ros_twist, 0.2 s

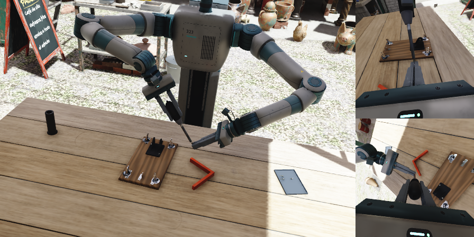R 596 -25 233, 1 55 -84, 30 -80 -52, 33. L 597 74 98, 0 -78 -62, -100 0 0, 2. Base. Camera 1760 149 982, -83 -12 -54, -19 98 8

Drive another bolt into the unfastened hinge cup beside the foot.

right_twist: {linear: {x: 0.009, y: 0.004, z: -0.020}, angular: {x: 0.03, y: 0.02, z: 0.00}}
right_gripper: {position: 0.023}
left_twist: {linear: {x: 0.000, y: 0.000, z: 0.000}, angular: {x: 0.00, y: 0.00, z: 0.00}}
left_gripper: {position: 0.000}
cmd_vel: {linear: {x: 0.000, y: 0.000}, angular: {z: 0.00}}
